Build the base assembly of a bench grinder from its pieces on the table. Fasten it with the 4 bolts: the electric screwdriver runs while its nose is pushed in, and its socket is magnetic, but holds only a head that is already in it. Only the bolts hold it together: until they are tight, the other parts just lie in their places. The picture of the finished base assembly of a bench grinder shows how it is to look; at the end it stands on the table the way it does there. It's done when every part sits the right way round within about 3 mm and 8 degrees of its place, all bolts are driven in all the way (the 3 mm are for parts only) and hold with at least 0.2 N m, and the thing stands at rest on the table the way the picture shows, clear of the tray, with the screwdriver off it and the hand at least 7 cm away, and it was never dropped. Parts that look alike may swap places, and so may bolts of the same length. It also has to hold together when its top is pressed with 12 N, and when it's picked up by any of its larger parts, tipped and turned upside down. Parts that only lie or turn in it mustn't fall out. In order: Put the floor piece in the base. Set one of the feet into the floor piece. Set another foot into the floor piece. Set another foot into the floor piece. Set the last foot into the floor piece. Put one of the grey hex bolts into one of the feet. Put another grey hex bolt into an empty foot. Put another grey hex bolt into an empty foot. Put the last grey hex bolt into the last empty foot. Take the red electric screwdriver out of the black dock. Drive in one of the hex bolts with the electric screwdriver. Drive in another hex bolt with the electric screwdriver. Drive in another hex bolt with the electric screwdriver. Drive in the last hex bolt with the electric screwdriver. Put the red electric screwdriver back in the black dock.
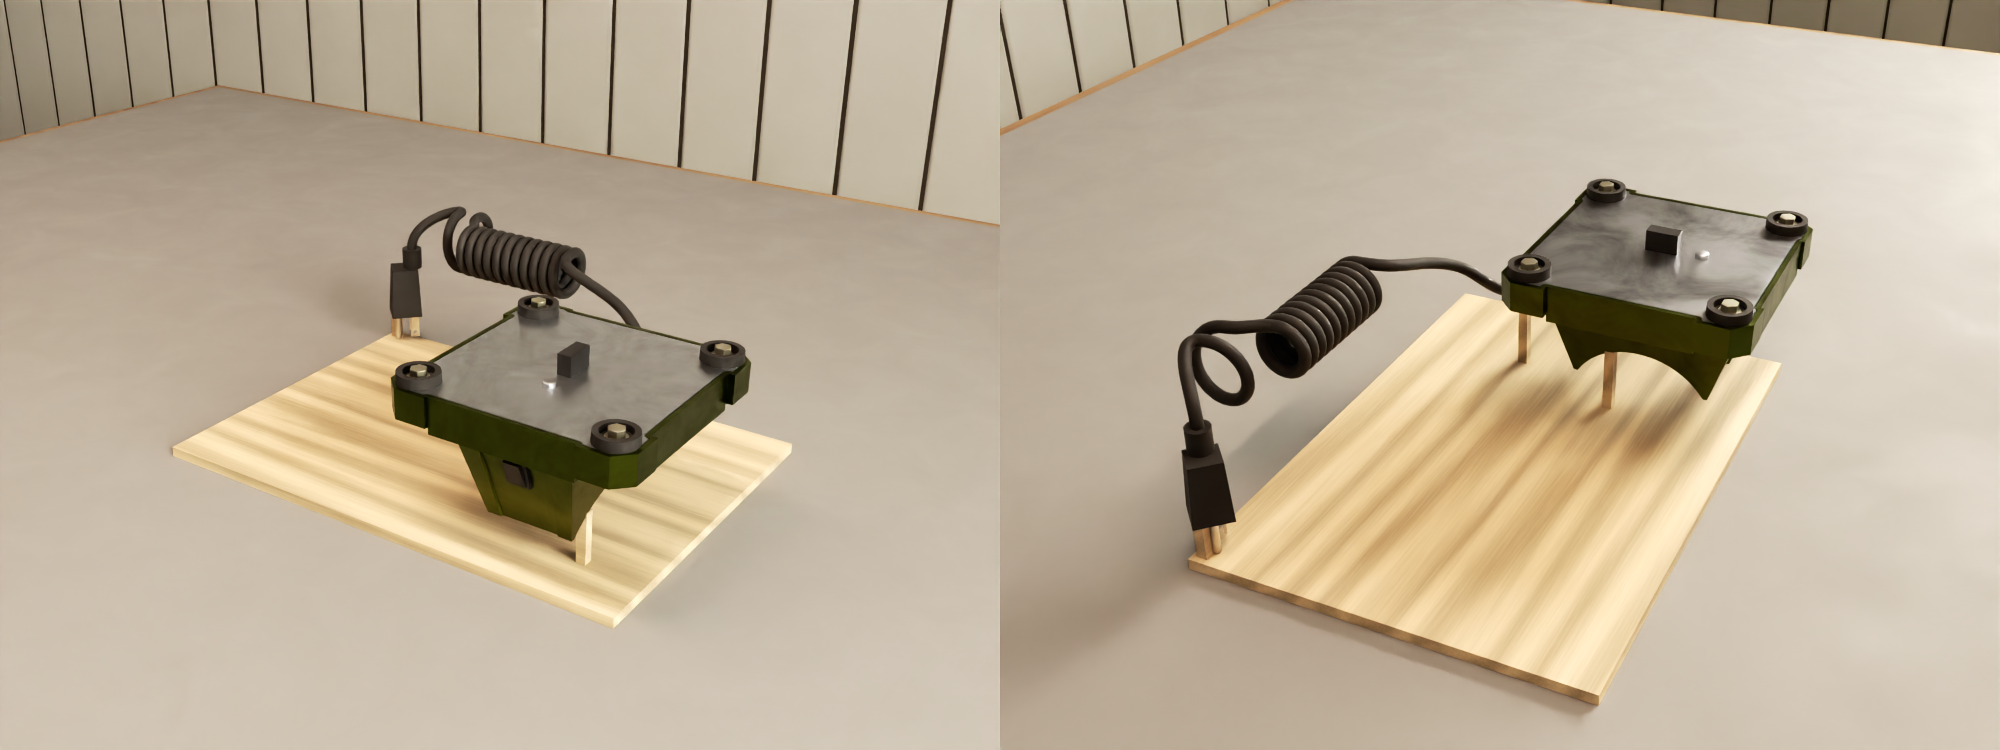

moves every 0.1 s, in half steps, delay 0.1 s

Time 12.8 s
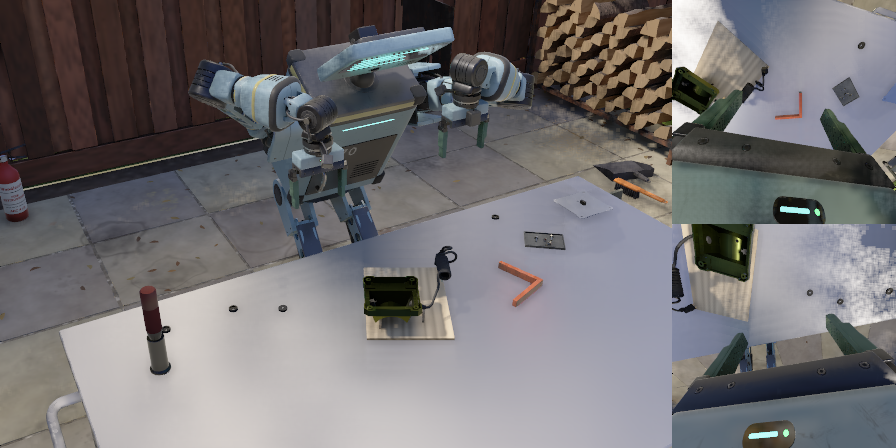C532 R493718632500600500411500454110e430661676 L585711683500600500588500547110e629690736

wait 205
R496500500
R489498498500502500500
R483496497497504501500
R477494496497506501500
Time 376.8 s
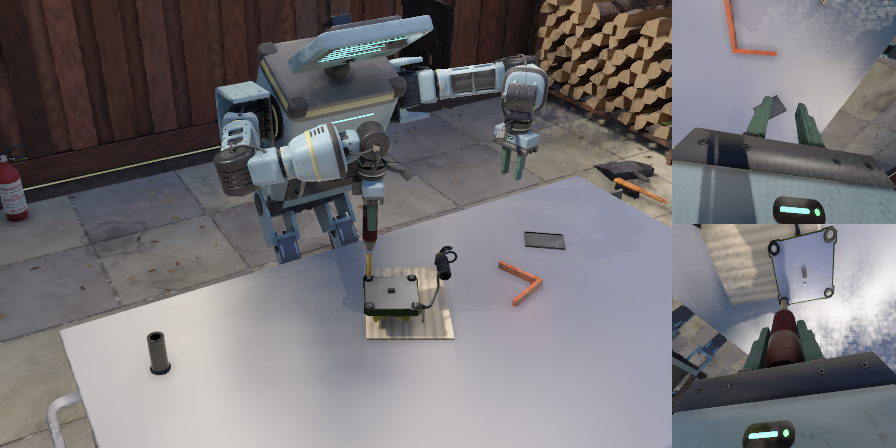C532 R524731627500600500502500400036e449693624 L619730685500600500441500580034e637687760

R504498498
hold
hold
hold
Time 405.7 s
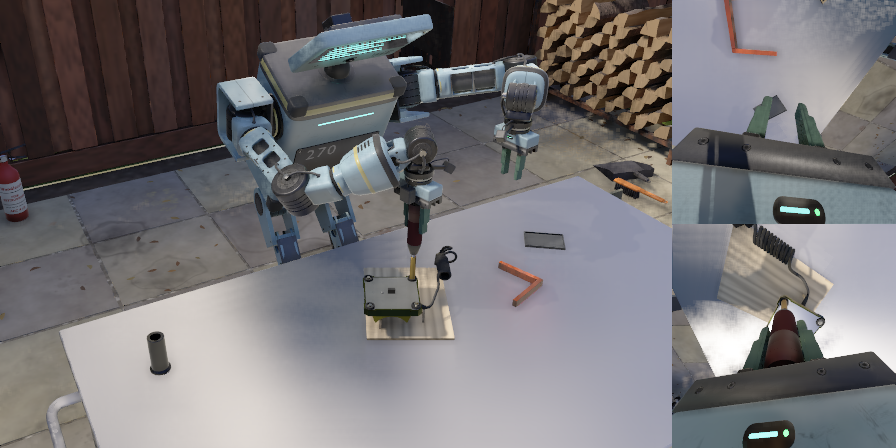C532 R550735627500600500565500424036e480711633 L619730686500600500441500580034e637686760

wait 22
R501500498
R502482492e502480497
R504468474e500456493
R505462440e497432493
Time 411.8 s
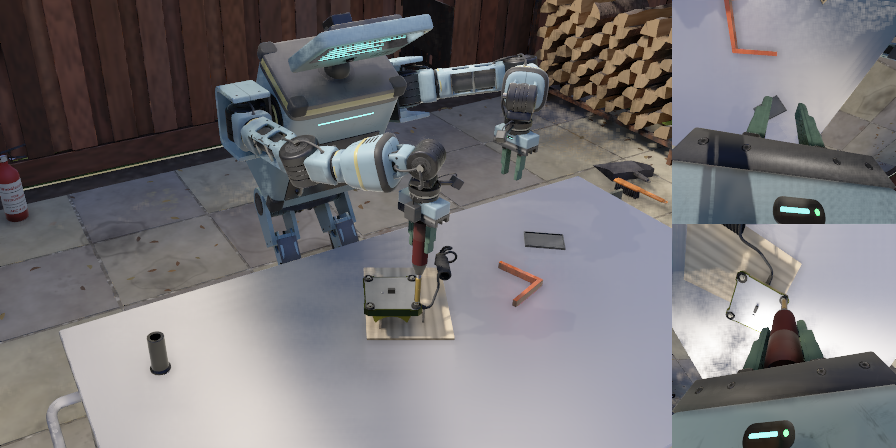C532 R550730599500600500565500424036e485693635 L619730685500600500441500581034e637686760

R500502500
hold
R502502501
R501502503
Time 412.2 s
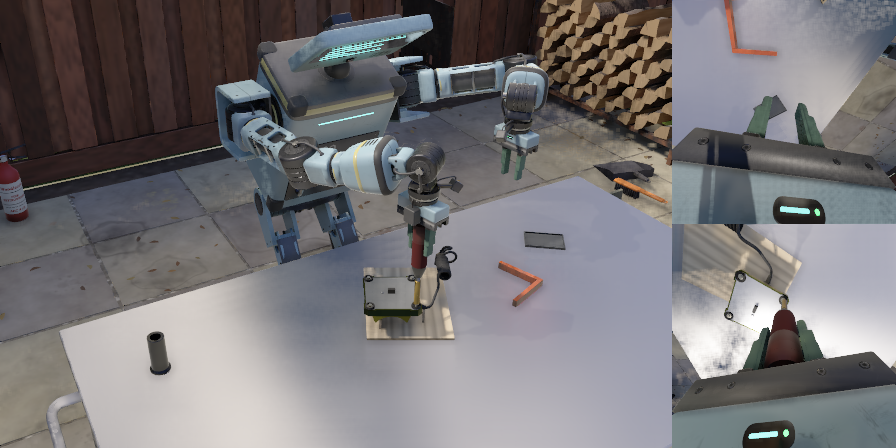C532 R550731598500600500565500424036e484694635 L619730685500600500441500580034e637686760

R501502505
R502500504
R502500504
R502500504
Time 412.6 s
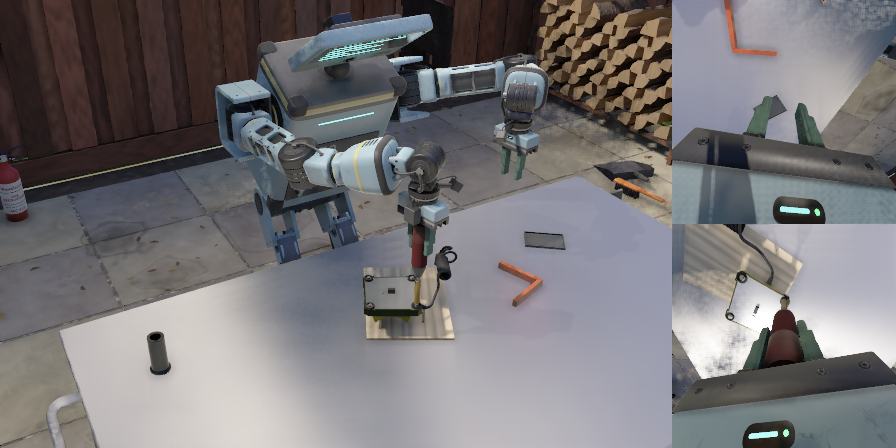C532 R550731599500600501565501424036e484694635 L619730685500600500441500580034e637686760

hold
hold
hold
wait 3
R501498503501494498500
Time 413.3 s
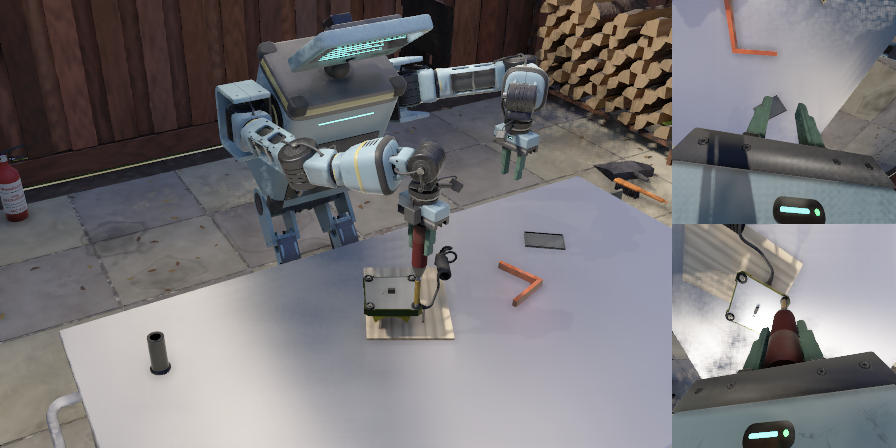C532 R550732600500600500565500424036e484694635 L619730685500600500441500580034e637686760

R501498505501478498500
R501500505501466498500
R500500504502464497500
R501500503504464498500
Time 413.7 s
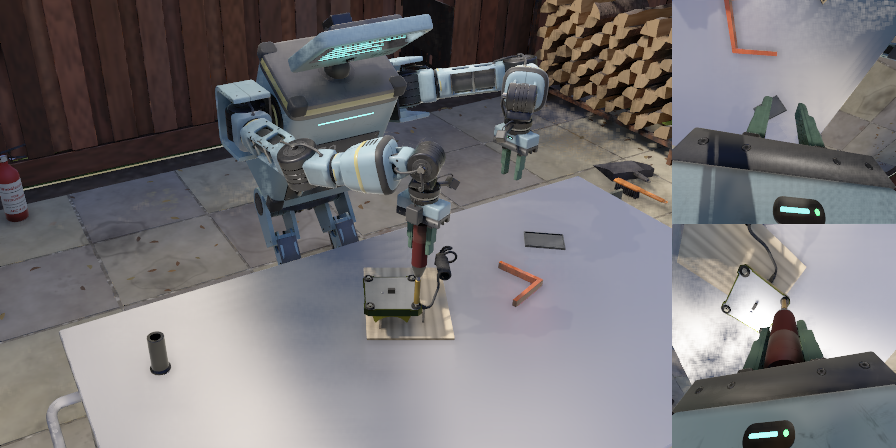C532 R550732600500600499578500437036e483695634 L619730685500600500441500581034e637686760

R501500503504462498500
R502500504503462499500
R501500503504464498500
R501500503504464498500
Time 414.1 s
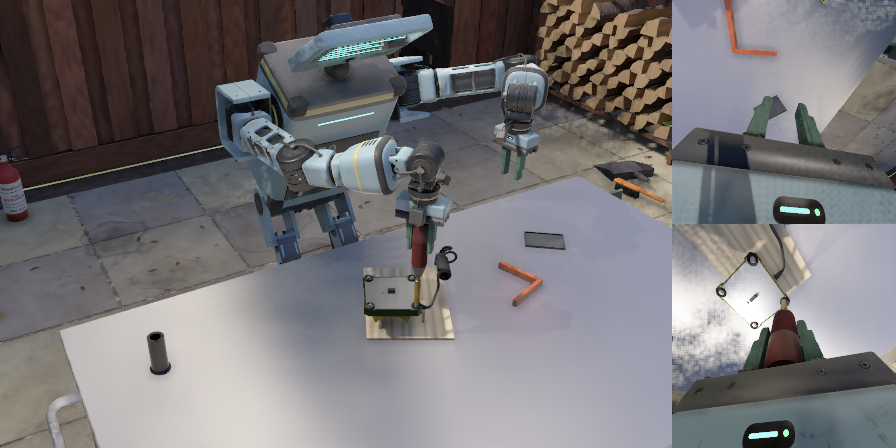C532 R550732600500600499592500461036e483695634 L619730685500600500441500580034e637686760

R501500503504462498500
R502500504503462499500
R502500504503464499500
R501500503504464498500
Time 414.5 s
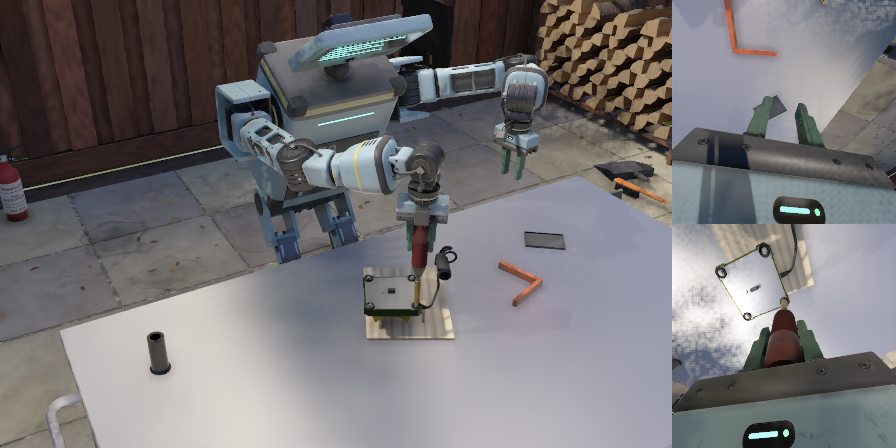C532 R550732600500600499599500487036e483695634 L619730685500600500441500580034e637686760

R501500503504462498500
R500500504504462498500
R501500503504462498500
R501500503504464498500
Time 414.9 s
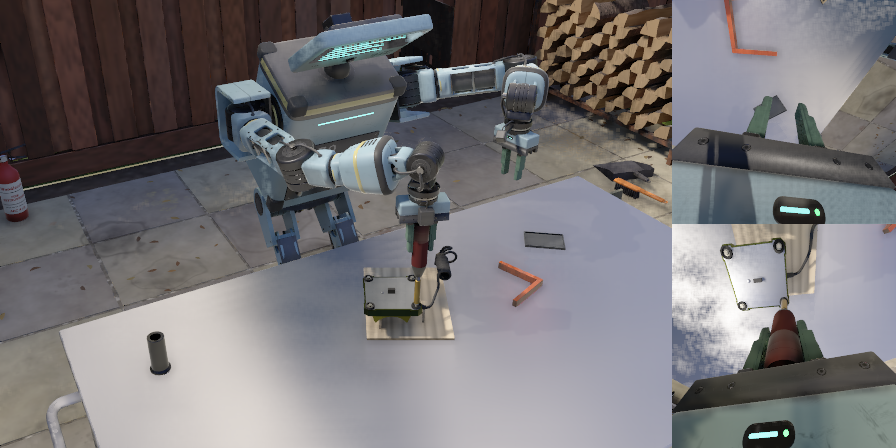C532 R550732600500600499599500515036e483695634 L619730685500600500441500580034e637686760

R501500503503464499500
R501500503503470499500
R500500500504484498500
R499500497
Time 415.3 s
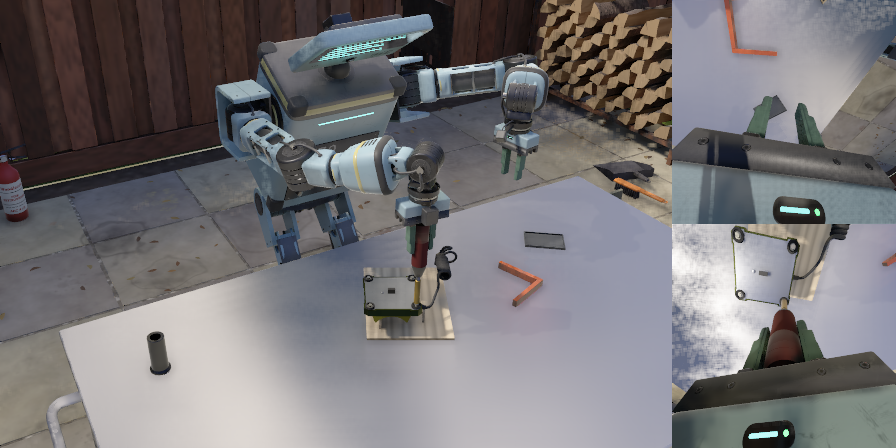C532 R550732600500600500592500539036e483695634 L619730685500600500441500580034e637686760

R499500497
R499500497
R500500496
R500500496
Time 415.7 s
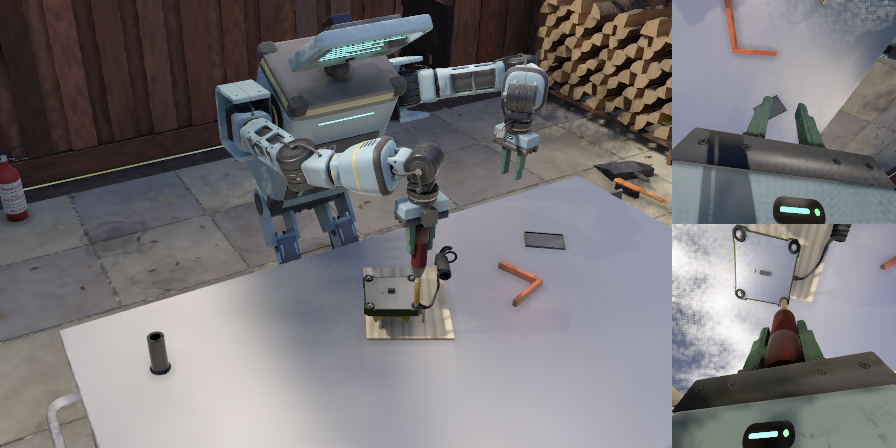C532 R549732599500600501592499539036e483695634 L619730686500600500441500580034e637686760

R501500494
hold
R500500496
R501498498
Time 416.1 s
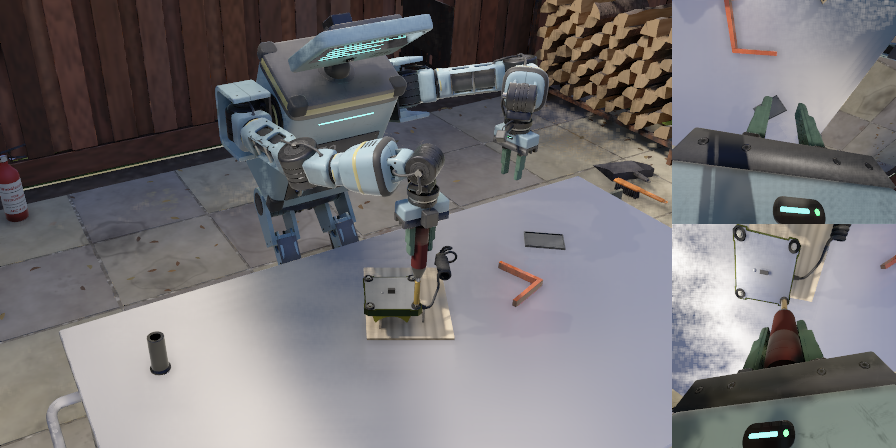C532 R549732599500600502592499539036e484694635 L619730685500600500441500580034e637686760

R500498500
R502498501
hold
hold
hold
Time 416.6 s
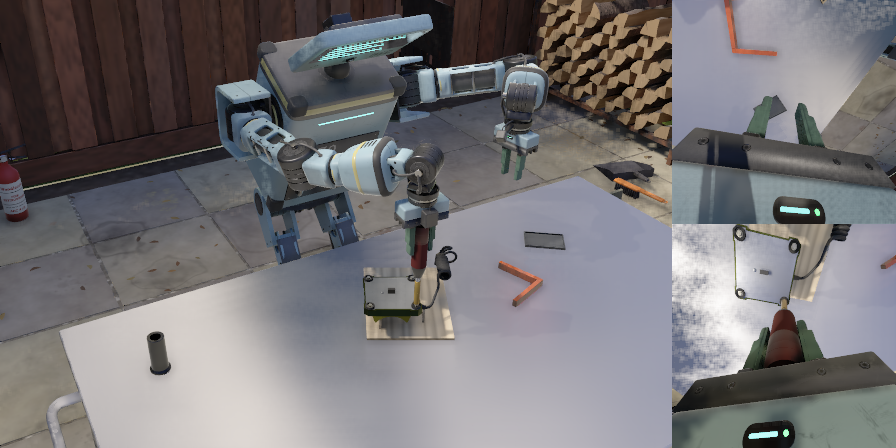C532 R549732599500600501592499539036e484694634 L619730685500600500441500580034e637686760

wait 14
R500502500
R502504501
R502506501500500500500
hold
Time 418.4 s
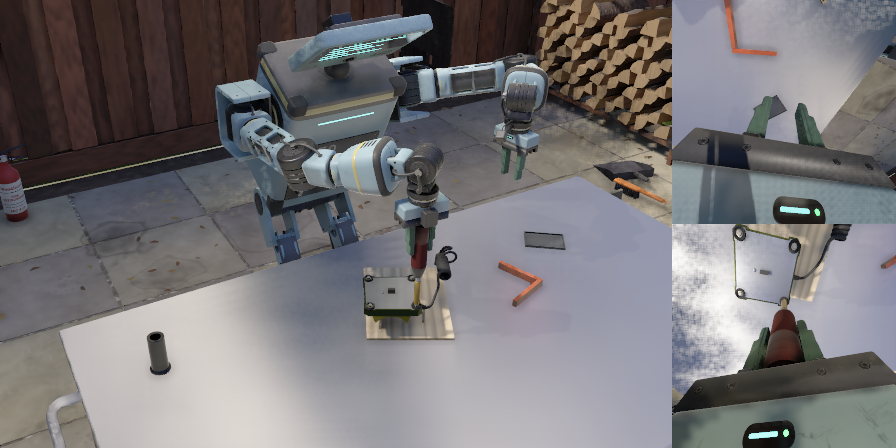C532 R549732599500600501592500539036e484695634 L619730686500600500441500580034e637686760

R500506500
R500508500
hold
hold
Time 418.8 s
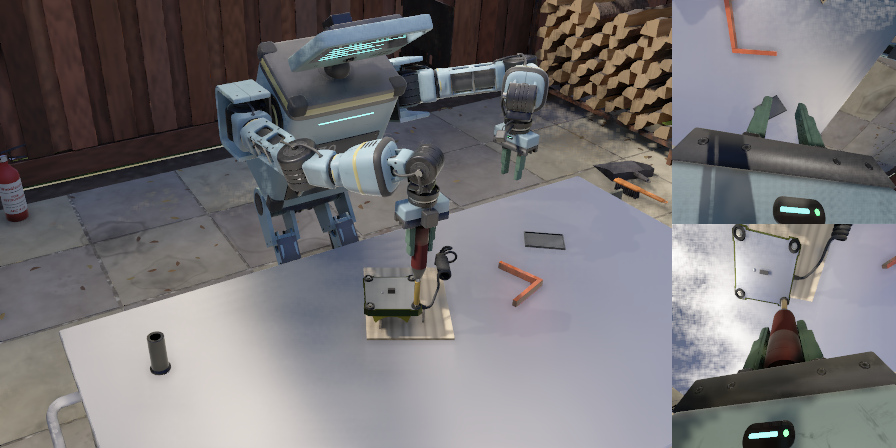C532 R549732599500600501592500539036e483695634 L619730686500600500441500580034e637686760

hold
hold
R500506500
hold
hold
